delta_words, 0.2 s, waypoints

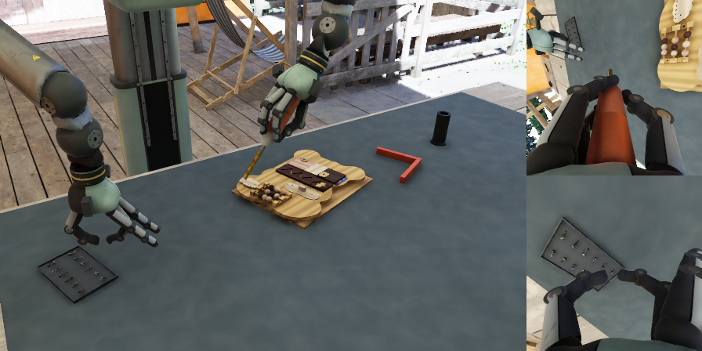R -315 579 746, 2 100 0, 99 -2 10, 13, tips 0 -18 129, 23 99 132, 0 12 131, -23 100 132. L 23 412 905, -49 82 -31, 69 58 44, 27, tips 0 18 144, 23 -3 146, 0 -27 146, -23 -4 146. Base. Camera 644, 0 50 87, 100 0 0

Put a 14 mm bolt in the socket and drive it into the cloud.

R left 20 down 18 near 13 cw 14 close 2t500499498i500499501m500496498r500498502 L left 37 near 32 tipnear 2 tipleft 3 close 15t500479490i500500501m500524491r500502500 B500500500
